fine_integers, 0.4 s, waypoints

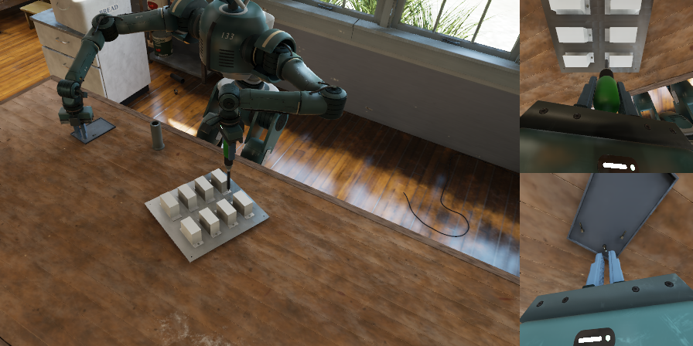R 551 -304 29, 0 0 -100, -74 67 0, 10. L 373 306 197, 0 0 -100, -42 -91 0, 35. Base. Camera 1138 1023 1091, -58 -44 -68, -65 76 5
55111,-30398,2926,12680,-28707,-16,1017,37268,30594,19677,-30693,6695,8,3464,0,0,0

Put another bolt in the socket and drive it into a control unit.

54531,-30993,2720,12682,-28708,-17,1017,37660,30429,19503,-30684,6686,-2,26,2,6,0
